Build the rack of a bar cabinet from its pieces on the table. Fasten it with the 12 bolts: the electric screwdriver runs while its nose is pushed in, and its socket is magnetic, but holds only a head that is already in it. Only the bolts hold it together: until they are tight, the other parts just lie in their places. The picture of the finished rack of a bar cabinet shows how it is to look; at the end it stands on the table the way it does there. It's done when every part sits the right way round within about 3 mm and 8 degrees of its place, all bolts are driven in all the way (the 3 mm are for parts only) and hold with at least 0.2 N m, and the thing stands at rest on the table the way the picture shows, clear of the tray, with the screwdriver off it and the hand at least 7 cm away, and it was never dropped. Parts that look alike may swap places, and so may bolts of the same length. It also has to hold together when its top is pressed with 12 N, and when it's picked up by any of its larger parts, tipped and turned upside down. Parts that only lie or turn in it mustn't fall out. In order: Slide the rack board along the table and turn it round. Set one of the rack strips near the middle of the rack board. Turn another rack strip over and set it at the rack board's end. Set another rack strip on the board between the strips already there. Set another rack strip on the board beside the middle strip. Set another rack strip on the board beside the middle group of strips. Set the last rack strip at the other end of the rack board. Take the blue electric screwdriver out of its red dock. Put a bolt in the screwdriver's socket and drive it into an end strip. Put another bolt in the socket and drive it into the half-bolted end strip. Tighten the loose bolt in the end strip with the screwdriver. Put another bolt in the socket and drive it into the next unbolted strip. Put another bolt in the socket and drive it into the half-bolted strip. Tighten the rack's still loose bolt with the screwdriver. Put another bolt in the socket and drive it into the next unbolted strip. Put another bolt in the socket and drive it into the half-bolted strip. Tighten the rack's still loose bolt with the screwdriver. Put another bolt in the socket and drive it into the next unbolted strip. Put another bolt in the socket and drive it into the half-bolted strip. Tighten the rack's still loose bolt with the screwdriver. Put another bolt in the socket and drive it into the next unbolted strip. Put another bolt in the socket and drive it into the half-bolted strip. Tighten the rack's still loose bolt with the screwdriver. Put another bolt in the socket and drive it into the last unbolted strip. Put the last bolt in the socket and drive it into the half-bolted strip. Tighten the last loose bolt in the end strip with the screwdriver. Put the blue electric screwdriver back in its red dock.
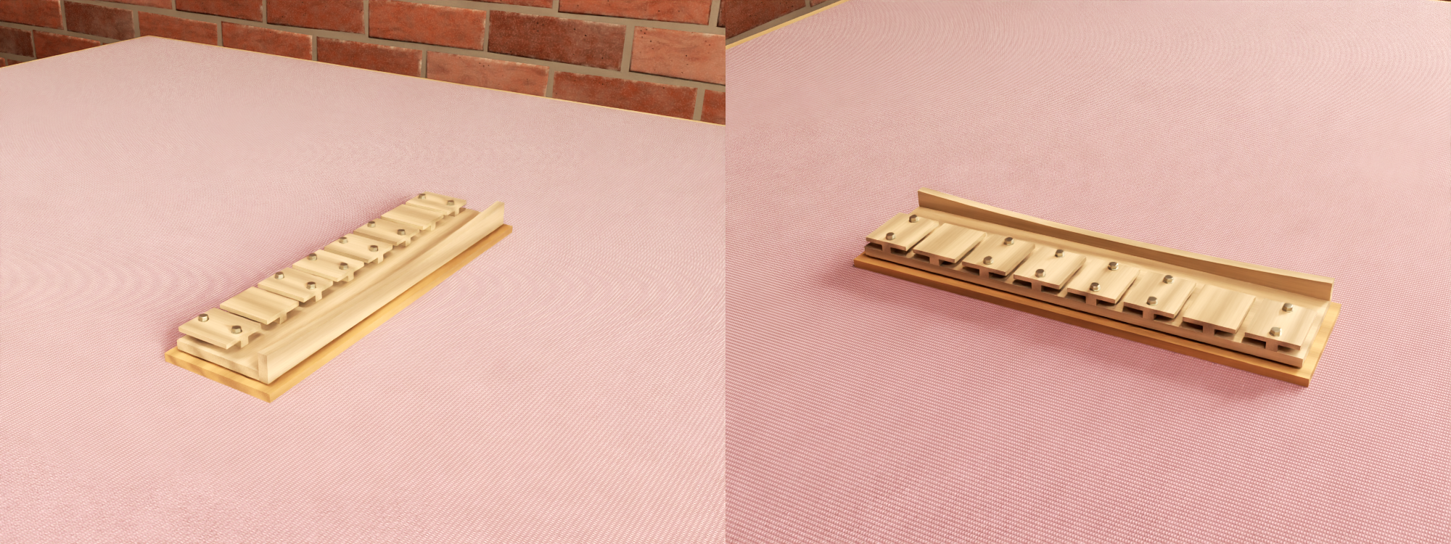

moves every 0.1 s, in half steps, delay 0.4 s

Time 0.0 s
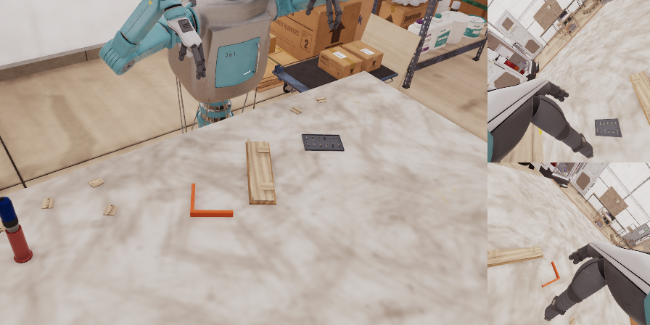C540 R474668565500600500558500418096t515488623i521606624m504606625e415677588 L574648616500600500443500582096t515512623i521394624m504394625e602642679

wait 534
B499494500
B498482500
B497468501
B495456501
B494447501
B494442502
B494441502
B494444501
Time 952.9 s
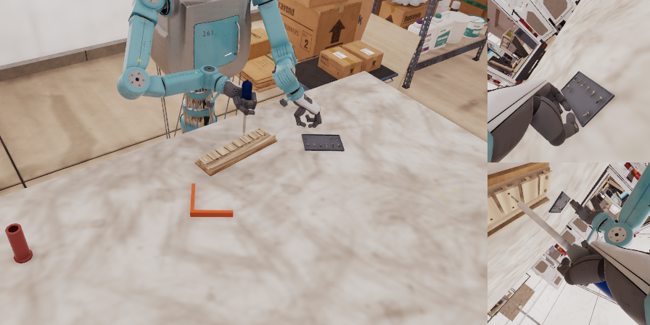C540 R522719585526506404596503527000t537563603i519534573m505533572e424702590 L578753612500600500400500505000t518464606i518442608m506457574e558718686

hold
R500502500
Re504496497
R499502502
hold
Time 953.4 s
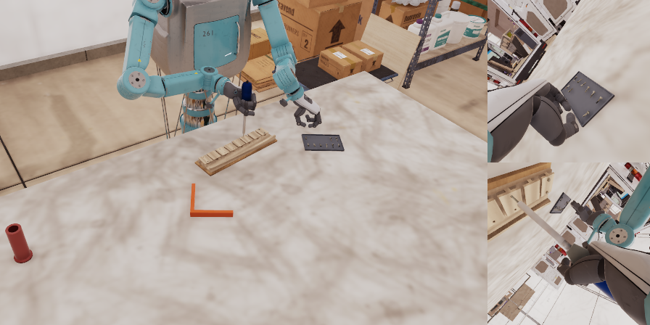C540 R522720585526506404596503527000t537563603i519534573m505533572e424702590 L578753612500600500400500505000t518464606i518442608m506457574e558718686

hold
hold
hold
hold
hold
hold
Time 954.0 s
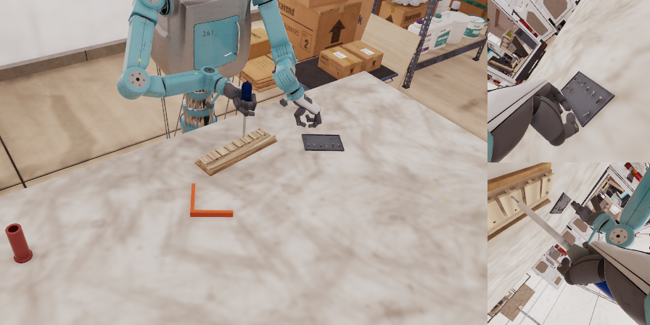C540 R522721585526506404596503527000t537563603i519534573m506533572e424702590 L578753612500600500400500505000t518464606i518442608m506457574e558718686

Rm500511484
hold
R500502500
R500500500
R500498500
R500496500
R500492500
R499490502
R496490507
R497494510i503512482
R499496506
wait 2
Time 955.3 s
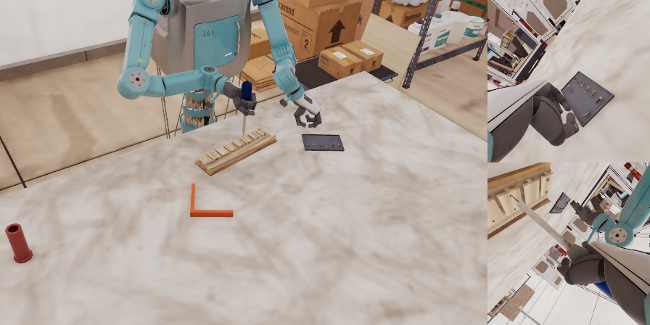C540 R522720585526506404596503527000t537563603i519534573m505533572e424701590 L578753612500600500400500505000t518464606i518442608m506457574e558718686

hold
hold
hold
hold
hold
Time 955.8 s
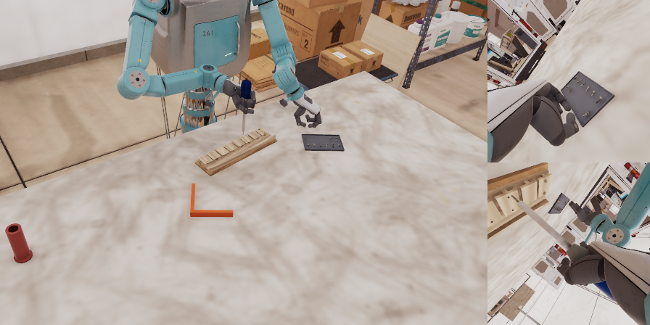C540 R521719586526506404596503527000t537563603i520534573m506533572e424702590 L578753612500600500400500505000t517464606i518442608m506457574e558718686

hold
hold
hold
Rm500511485
hold
hold
hold
Ri502512482
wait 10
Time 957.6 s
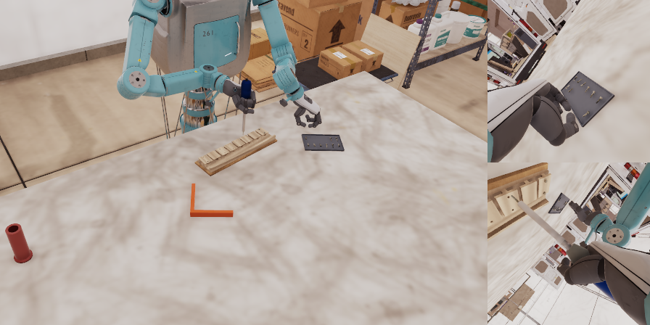C540 R521719586526506404596503527000t537563603i519534573m505533572e424702590 L578753612500600500400500505000t518464606i518442608m506457574e558718686

hold
hold
hold
hold
hold
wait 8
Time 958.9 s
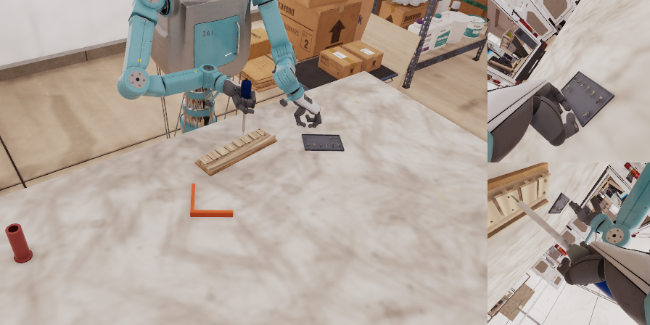C540 R521719586526506404596503527000t537563603i519534573m505533572e424702590 L578753612500600500400500505000t517464606i518442608m506457574e558718686

hold
hold
hold
hold
hold
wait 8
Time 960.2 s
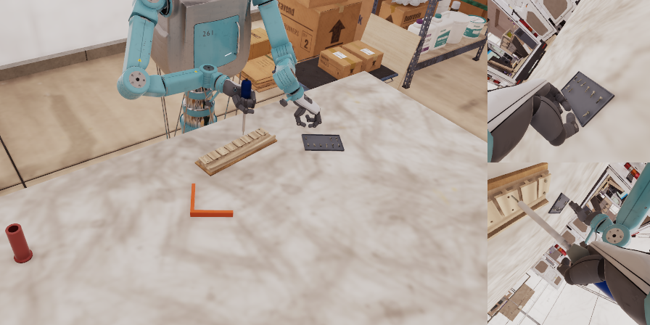C540 R521719586526506404596503527000t537563603i519534573m505533572e424702590 L578753612500600500400500505000t517464606i518442608m506457574e558718686

hold
hold
hold
hold
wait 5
Rm499511484
